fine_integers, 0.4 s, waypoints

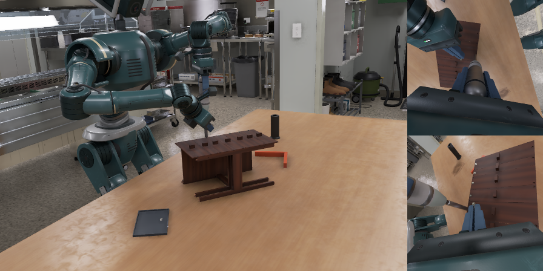R 462 -103 210, 1 75 -67, 90 -29 -32, 2. L 425 -62 320, 0 0 -100, -72 70 0, 34. Base. Camera 1140 -1267 595, -49 82 -29, 86 50 -5
46160,-10285,21020,-20104,-12586,-5733,186,42524,-6231,31985,-12183,28928,13,3365,0,0,0

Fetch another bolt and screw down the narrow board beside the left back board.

46770,-7143,18596,-16658,-16295,-8524,0,42506,-6336,31543,-12170,28931,-71,0,1,18,0
